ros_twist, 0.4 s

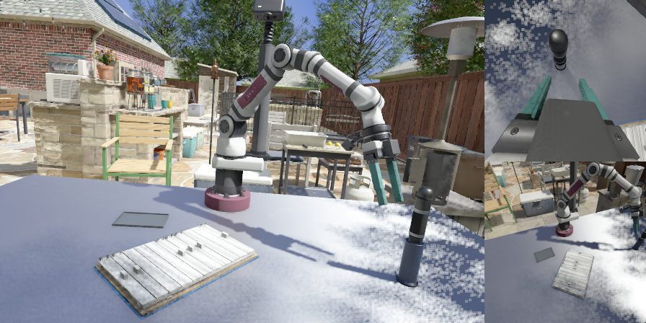R 376 406 186, 35 23 -91, 56 -83 1, 56. Camera 1064 57 396, -98 -1 -21, -3 100 7

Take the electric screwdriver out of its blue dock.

twist: {linear: {x: 0.069, y: 0.083, z: -0.054}, angular: {x: -0.01, y: 0.00, z: 0.10}}
gripper: {position: 0.056}
